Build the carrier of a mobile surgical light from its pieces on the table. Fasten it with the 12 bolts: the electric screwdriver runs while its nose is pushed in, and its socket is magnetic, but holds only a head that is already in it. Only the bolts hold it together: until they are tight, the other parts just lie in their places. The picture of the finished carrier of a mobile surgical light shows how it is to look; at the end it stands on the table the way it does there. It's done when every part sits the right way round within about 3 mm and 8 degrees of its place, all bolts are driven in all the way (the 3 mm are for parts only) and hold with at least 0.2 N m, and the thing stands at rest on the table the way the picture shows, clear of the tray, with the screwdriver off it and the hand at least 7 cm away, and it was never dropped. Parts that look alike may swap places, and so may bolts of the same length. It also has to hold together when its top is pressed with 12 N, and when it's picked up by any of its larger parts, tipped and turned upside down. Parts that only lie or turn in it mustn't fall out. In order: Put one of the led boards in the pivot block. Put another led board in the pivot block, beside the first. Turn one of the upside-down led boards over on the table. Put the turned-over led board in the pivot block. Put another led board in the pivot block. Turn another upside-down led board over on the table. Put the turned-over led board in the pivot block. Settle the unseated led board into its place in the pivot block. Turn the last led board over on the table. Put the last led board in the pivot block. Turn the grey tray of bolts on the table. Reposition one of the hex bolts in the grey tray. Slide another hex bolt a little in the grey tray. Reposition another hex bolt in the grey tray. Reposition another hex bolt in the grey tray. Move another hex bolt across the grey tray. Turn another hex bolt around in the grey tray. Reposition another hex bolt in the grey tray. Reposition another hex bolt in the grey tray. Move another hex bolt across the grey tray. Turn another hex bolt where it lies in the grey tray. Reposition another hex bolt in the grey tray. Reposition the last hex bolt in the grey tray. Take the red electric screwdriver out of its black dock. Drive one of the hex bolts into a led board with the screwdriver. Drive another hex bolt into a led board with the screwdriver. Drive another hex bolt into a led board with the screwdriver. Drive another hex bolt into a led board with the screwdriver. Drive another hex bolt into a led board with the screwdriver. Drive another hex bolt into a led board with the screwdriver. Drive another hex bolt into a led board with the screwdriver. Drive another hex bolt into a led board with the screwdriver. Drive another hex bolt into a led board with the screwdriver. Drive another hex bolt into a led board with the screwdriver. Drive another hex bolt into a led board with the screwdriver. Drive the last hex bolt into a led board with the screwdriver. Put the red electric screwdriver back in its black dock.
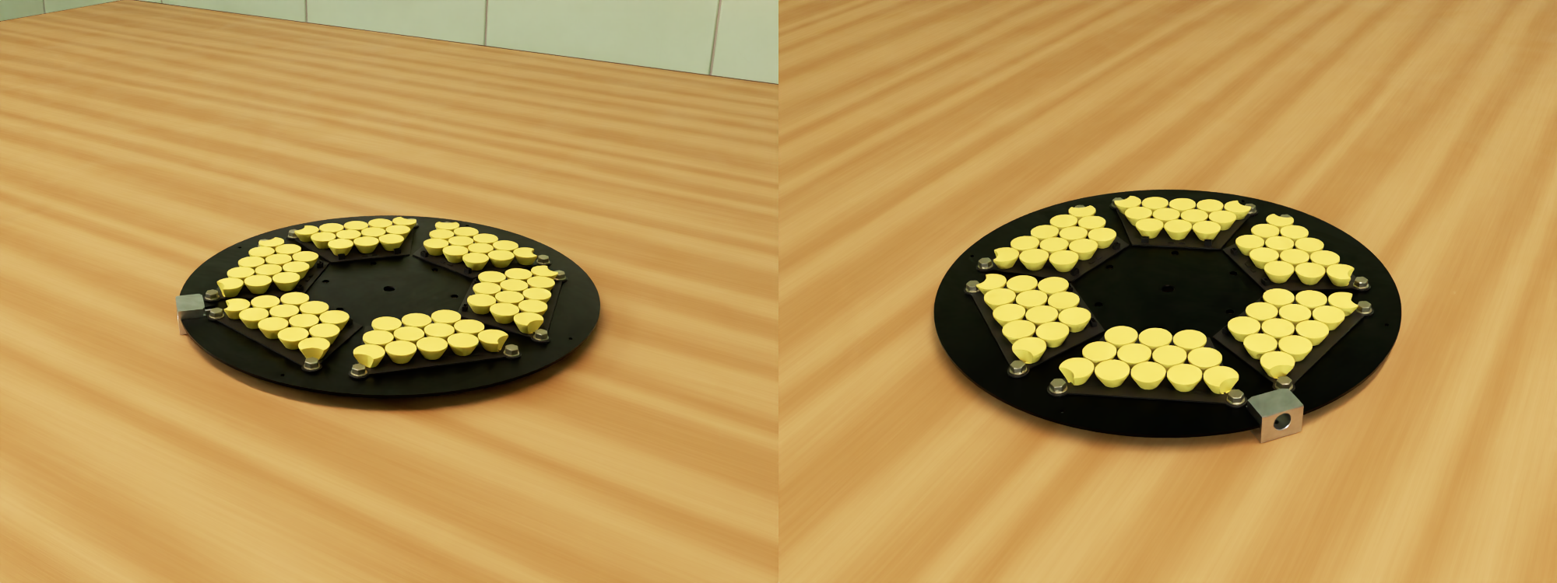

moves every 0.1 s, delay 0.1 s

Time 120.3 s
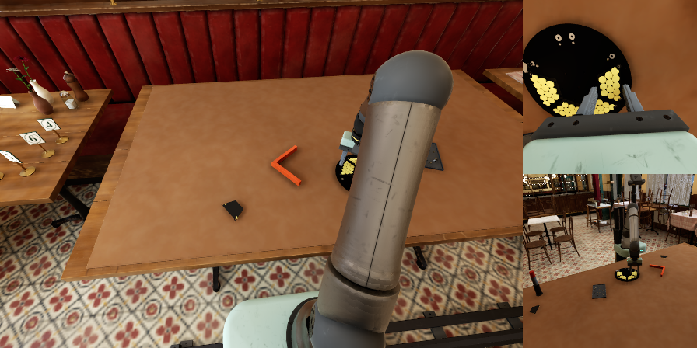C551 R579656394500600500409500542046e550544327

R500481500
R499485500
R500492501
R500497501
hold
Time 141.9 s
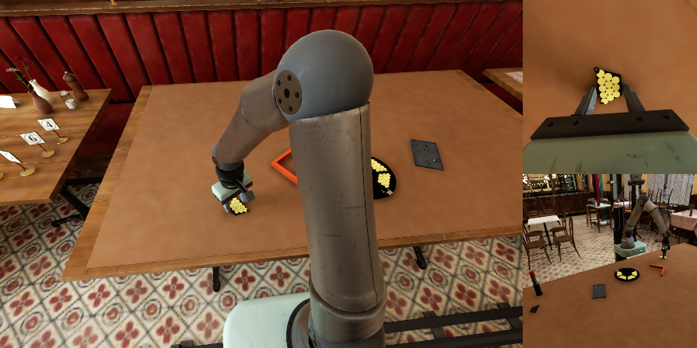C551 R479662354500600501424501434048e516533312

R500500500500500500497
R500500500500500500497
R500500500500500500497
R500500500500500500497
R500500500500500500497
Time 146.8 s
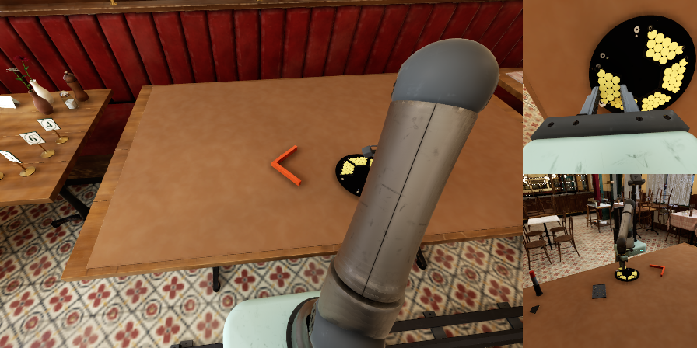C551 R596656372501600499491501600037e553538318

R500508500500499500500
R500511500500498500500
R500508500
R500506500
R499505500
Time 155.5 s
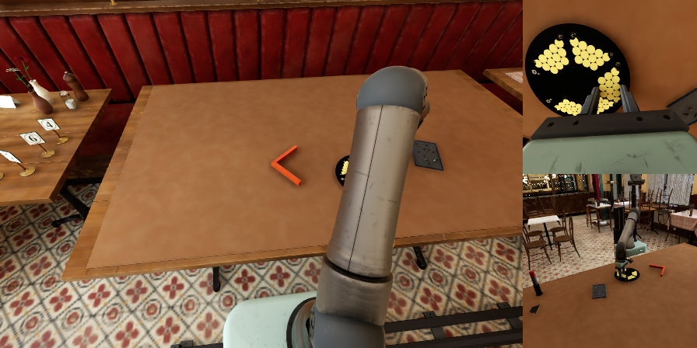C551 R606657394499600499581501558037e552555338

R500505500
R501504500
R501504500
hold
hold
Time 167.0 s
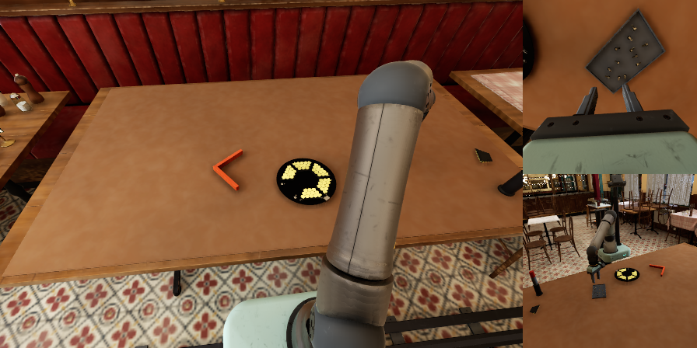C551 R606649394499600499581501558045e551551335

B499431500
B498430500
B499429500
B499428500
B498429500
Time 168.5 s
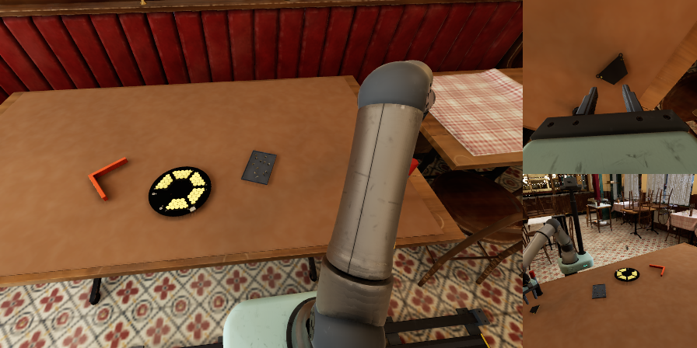C551 R606650394499600499581501558045e551551335

B500467500
B500473500
B499479500
B499485500
B500491500
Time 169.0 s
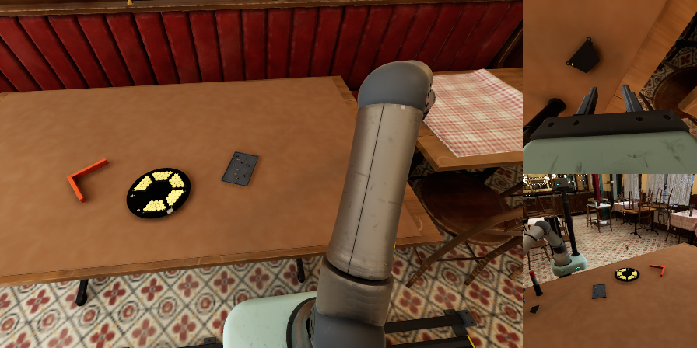C551 R606649395499600500581501558045e551551335

hold
hold
hold
hold
hold
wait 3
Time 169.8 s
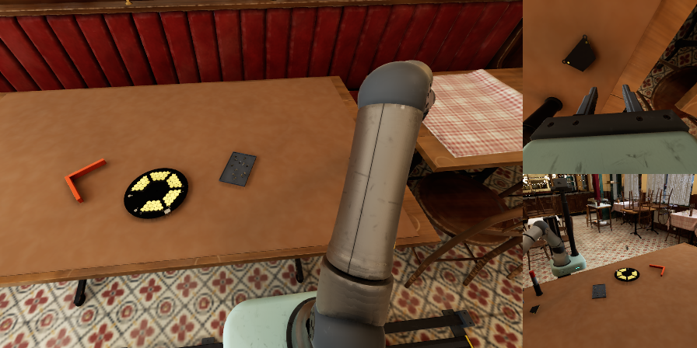C551 R606649395499600500581501558045e551551335

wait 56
R498501500498498499540
R493502501495494496540
R488504502492491493537
R486505502491488491500
R485505503490487490500
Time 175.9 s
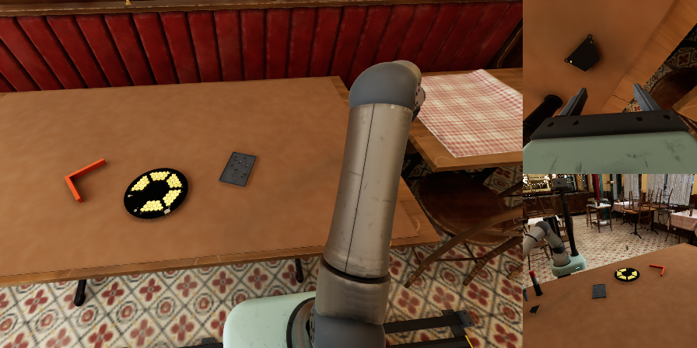C551 R603651395507599491575500566088e544553338

R484504504490487490500
R484504504491487489500
R484504504491487488500
R484504504492487488500
R484505504493487488500
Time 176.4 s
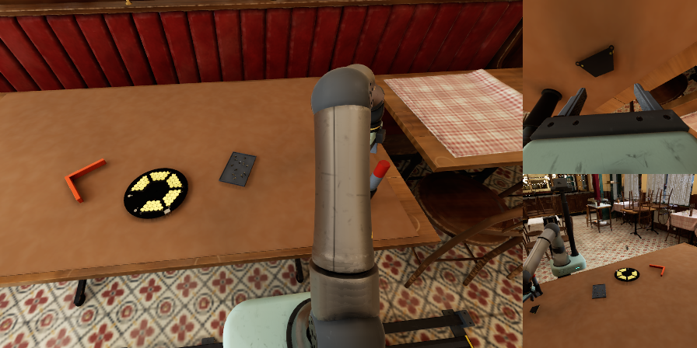C551 R593653397532592479556500583088e528558342

R485504503493488488500
R485505502494488488500
R486504502495488488500
R486503502496489489500
R490503502497492492500
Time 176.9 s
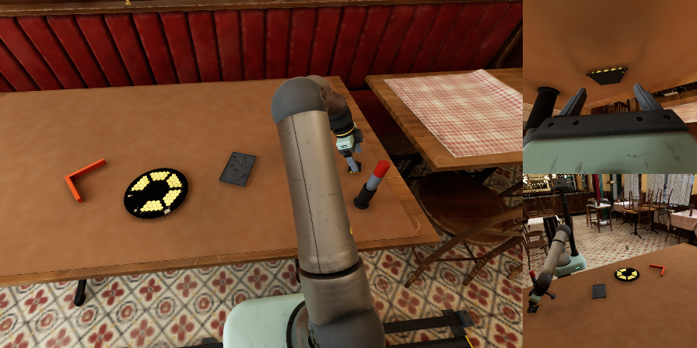C551 R585656399557580480534500594088e512563342

R496501500
hold
hold
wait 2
R500502500
R500508500
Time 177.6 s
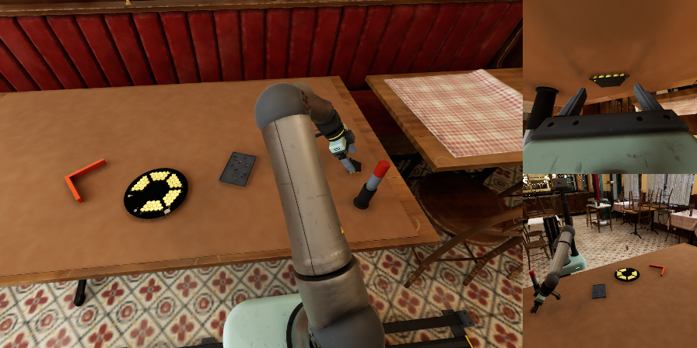C551 R583656399561577481530500595088e509564342

R500513500
R499513500
R499509500
R500504500
R500501500
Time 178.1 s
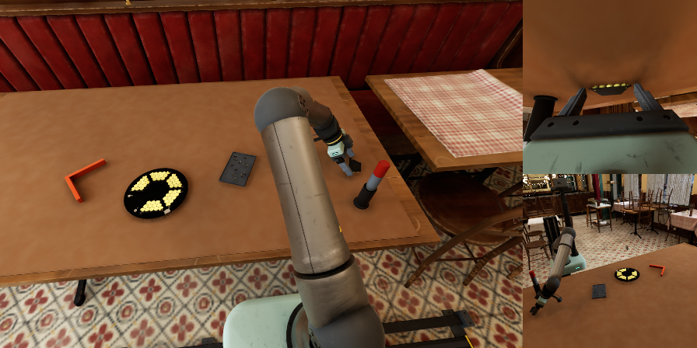C551 R583662399561577481530500595088e509567344

R500500500500500500487
hold
hold
R500500500500500500497
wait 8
R500499500501500503500
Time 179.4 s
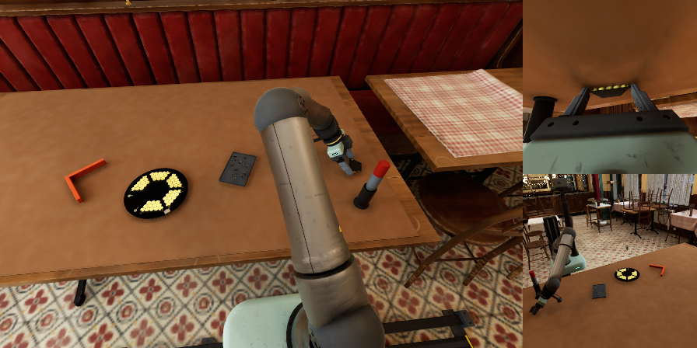C551 R583662399561577481530500595077e509567344

R500496500503500509500
R500494500504500513500
R498494501505500516500
R498494501505500517500
R498494500505500518500
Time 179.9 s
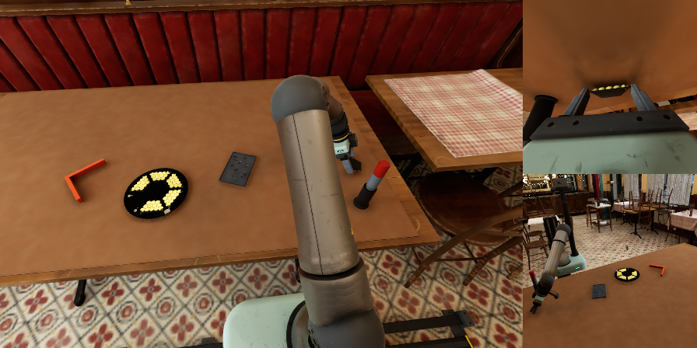C551 R582659399544589486530500595077e522556340

R498495500506500518500
R498495500506500518500
R498496501505500518500
R498496501505500518500
R498496501505500518500
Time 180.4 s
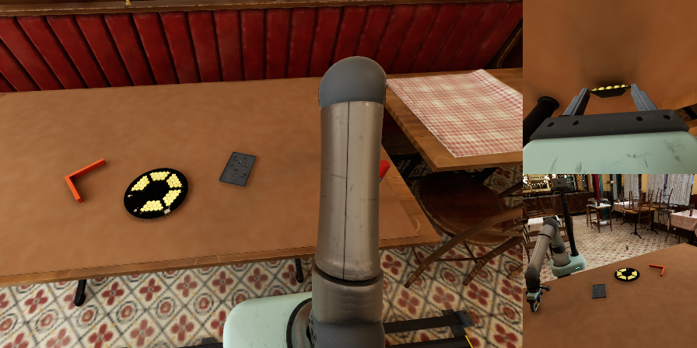C551 R581656399512599496530500595077e540549334

R498496501505500517500
R498498501506500517500
R498497501506500518500
R499497501505500518500
R498498501505500518500
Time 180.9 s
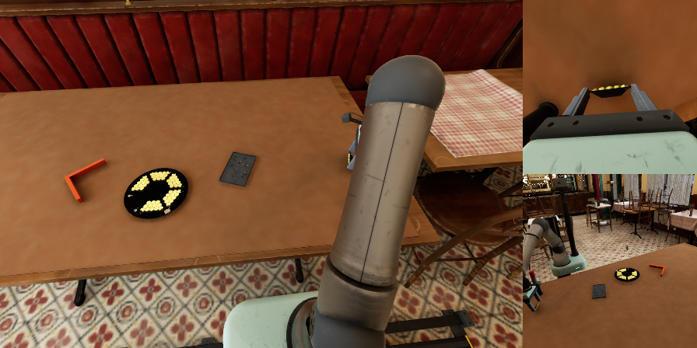C551 R580654400478597506530500596077e556548330

R497499500505500518500
R498499500505500518500
R498499501506500517500
R498500501506500517500
R497500500505500518500
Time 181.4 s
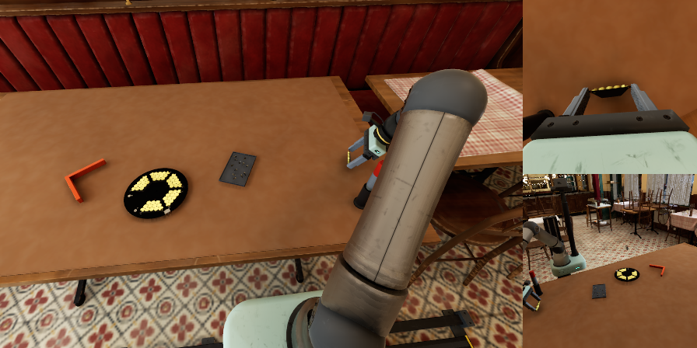C551 R579654400448584516529500596077e571553329

R497500500505500518500
R498500500505500518500
R498501501505500518500
R498501501505500516500
R499501500504500513500
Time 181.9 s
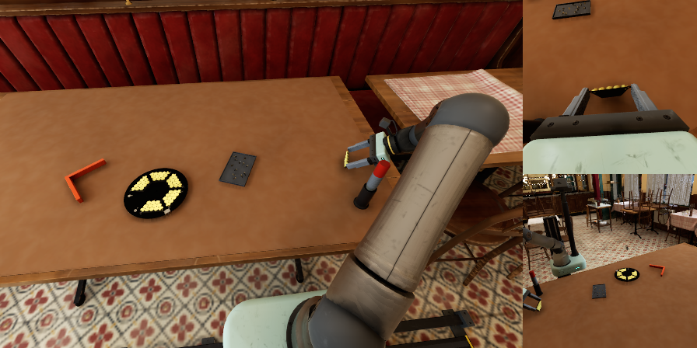C551 R578654401423560522529501596077e584563328

R503501499503501509500
R506502498
R507502497500500501500
R508502498
R509503498
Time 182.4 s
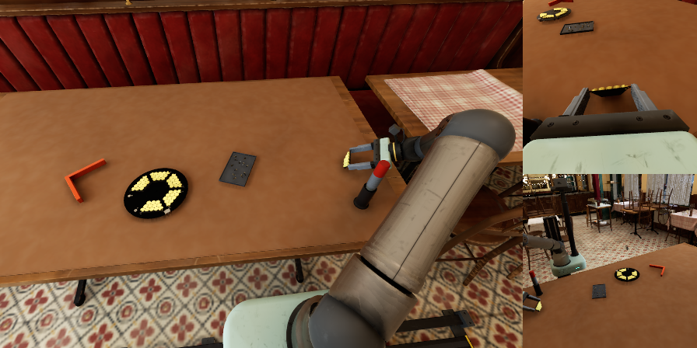C551 R581655400417550525529501596077e589568328

R509503498
R509503497500500499500
R508502497500500498500
R508502497499500496500
R507502498498500494500
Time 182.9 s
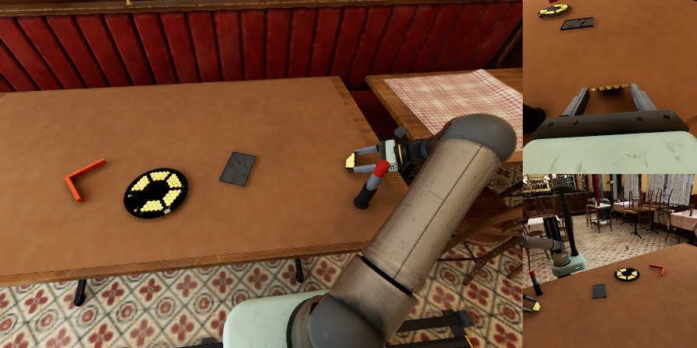C551 R585656398418552525529501596077e590569327

R506502498498500493500
R505502498497500492500
R506502498497500491500
R506503499497500488500
R507504498496500486500
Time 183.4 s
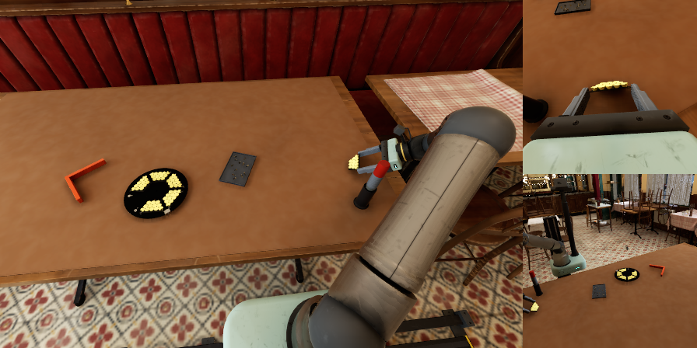C551 R589657397427565522529501596077e585564328

R506504498495500484500
R507505498494500483500
R506504499494500482500
R505504499495500482500
R504504499495499482500
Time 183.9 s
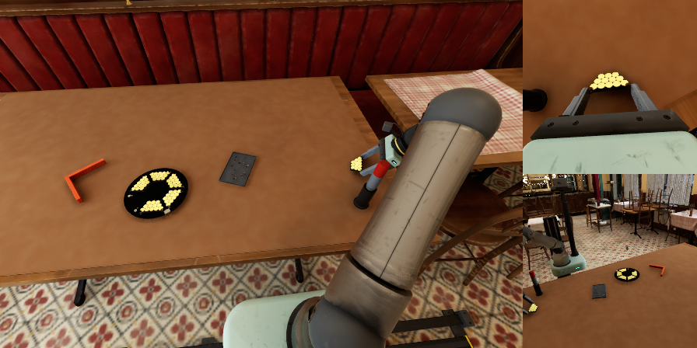C551 R592659397451586515530501595077e573556330

R504505499494500482500
R503504499494500482500
R503504498495500483500
R504504498495500483500
R503504499495500484500
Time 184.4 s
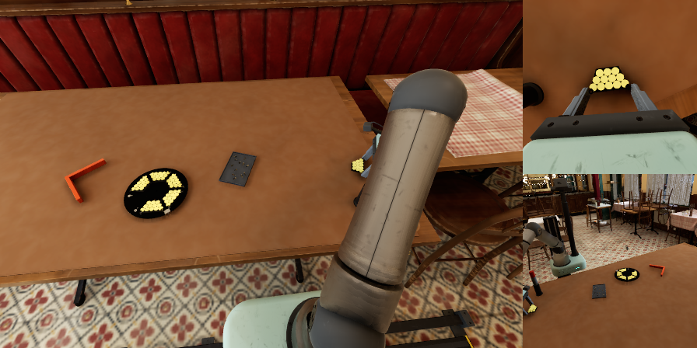C551 R594662396482598505530500595077e558552333

R502503500495500486500
R501502500497500490500
R500501500499500496514
R500500500500500499509
hold
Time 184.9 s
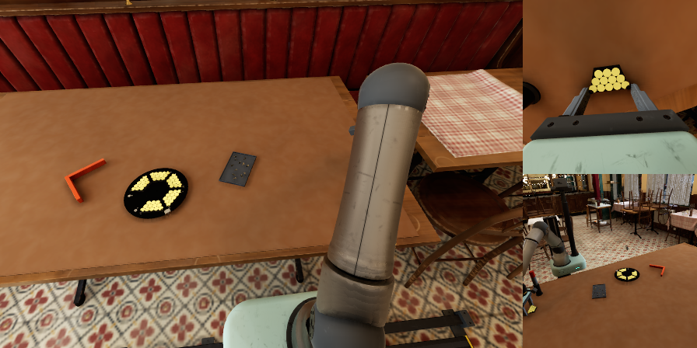C551 R595663396500600500530500595088e551552336

hold
hold
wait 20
R500498500
R500491500
R500483500500497500500
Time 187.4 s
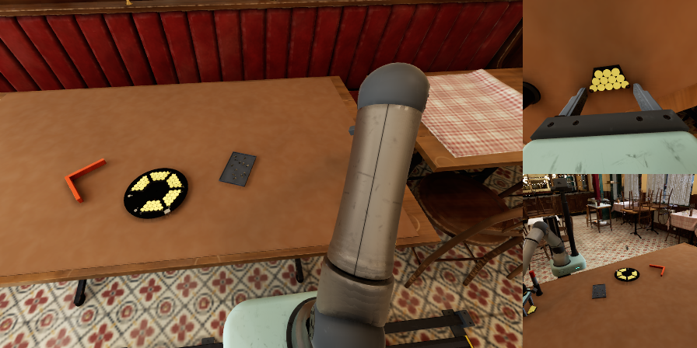C551 R595662396500600500530500595085e551551335

R499480501500485500500
R497483502500473500464
R496489503500467500500
R496496503499465500500
R496499503499465500500
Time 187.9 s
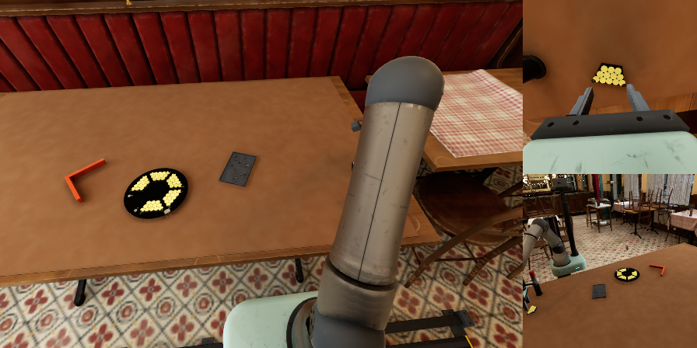C551 R593654397500600500488500599049e553548331

R496498503500464500500
R496497502500464500500
R495498503500464500500
R495499504500464500500
R496499503500465500500
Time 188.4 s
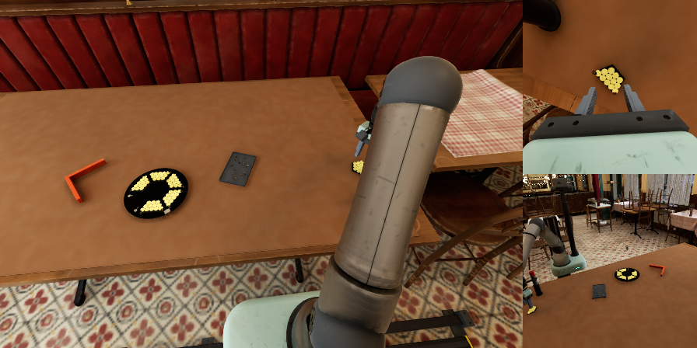C551 R591653398501600500427501568049e557547329

R496499502500469501500
R497499502500475501500
R498499501500486500500
R499500500
R499500500500499500500
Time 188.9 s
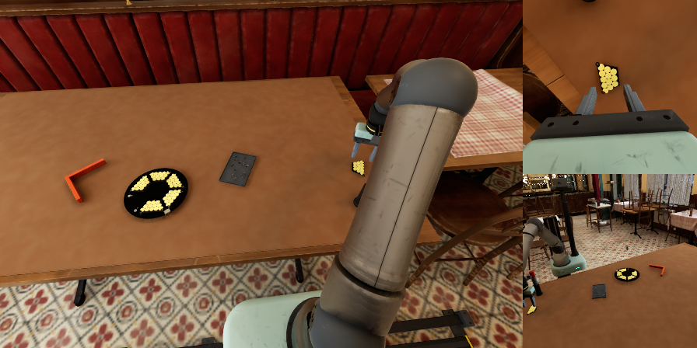C551 R589652399500600500405500530049e559547327

hold
hold
hold
R500502500
R500508499500499500500
R500514499500497500500
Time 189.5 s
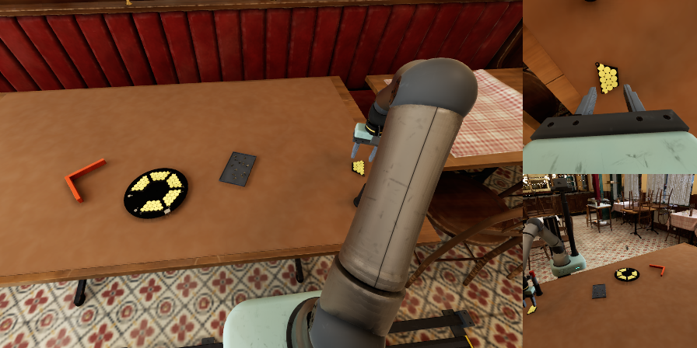C551 R589654399500600500404500529049e560547328

R501517499500497500500
R501516499
R501514499500499500500
R500510499
R500505499
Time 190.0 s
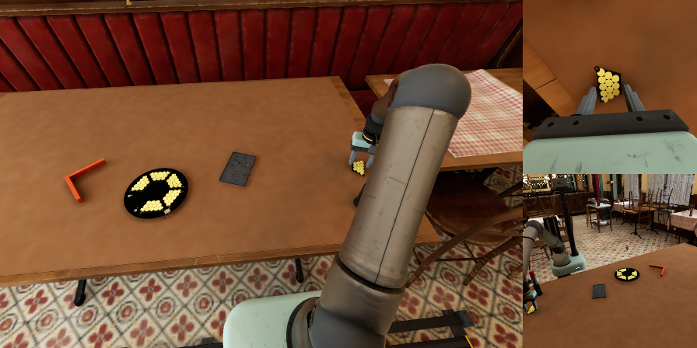C551 R589662398500600500403500526049e561550330

hold
R500500500500500500497
R500500500
hold
R500500500500500500497
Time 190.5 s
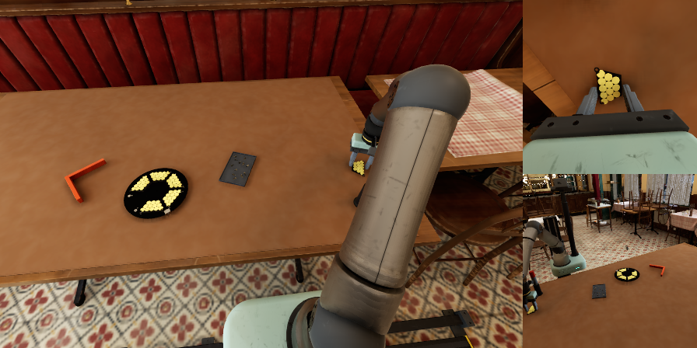C551 R589662398500600500403500526046e561550331

hold
R500500500500500500497
hold
R500500500500500500497
hold
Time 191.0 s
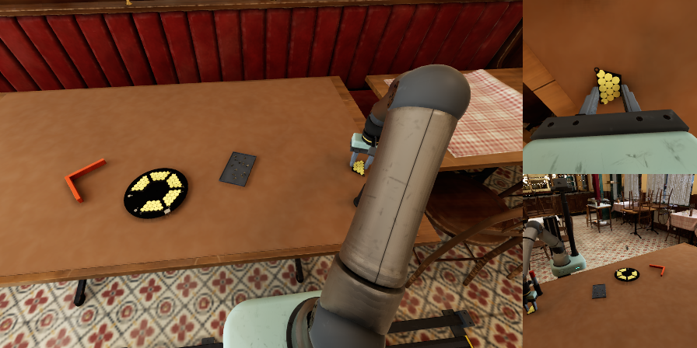C551 R589662398500600500403500526038e561550331

R500500500500500500497
hold
R500500500500500500497
R500500500500500500497
hold
R500500500500500500497
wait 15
R500499500
R500491500
R497482501500499500500
R486480503500494500500
R473483505500487500500
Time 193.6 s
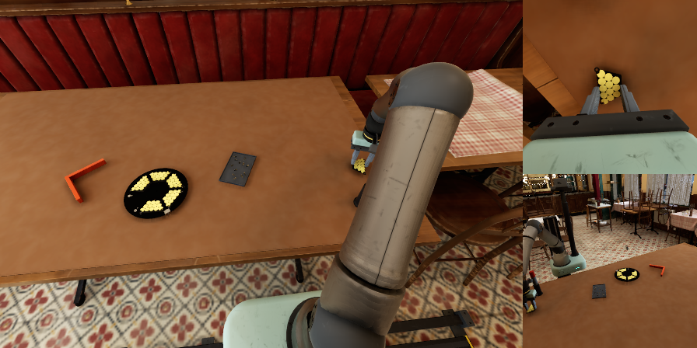C551 R588657398500600501403500524037e559548328

R460488507500480500500
R453493508500476500500
R451495508500475500500
R451495506500475500500
R449497504500474500500
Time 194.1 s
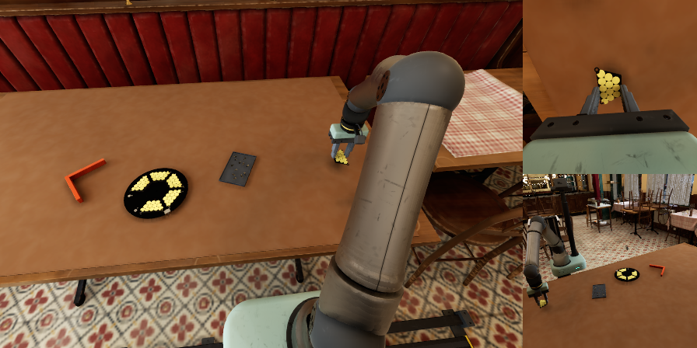C551 R564652402500600501402500482037e551544327

R448499501500473500500
R449499496500472500500
R450500493500471500500
R451500489500471500500e491496496
R452500486500471500500
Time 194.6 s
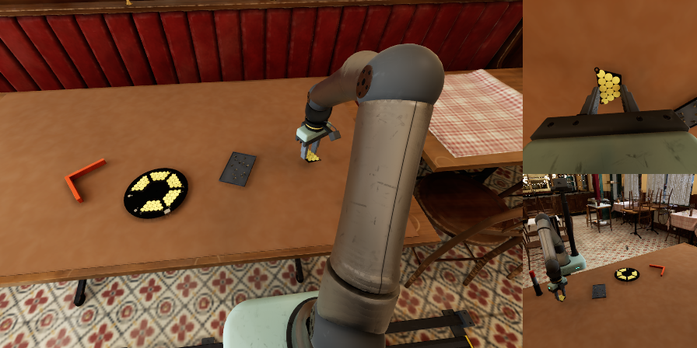C551 R536651400500600501425501434037e544541325

R453500484500471501500
R453501483499471501500
R455501482499471500500
R455502481500471500500
R456503481500471500500
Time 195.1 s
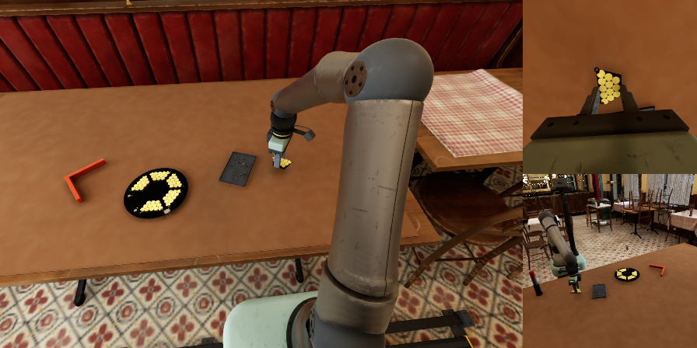C551 R510651390500600500472500404037e538539323

R457503482500471500500
R457503483500471500500
R457502483500472501500
R456502484500471501500
R456501485500471500500
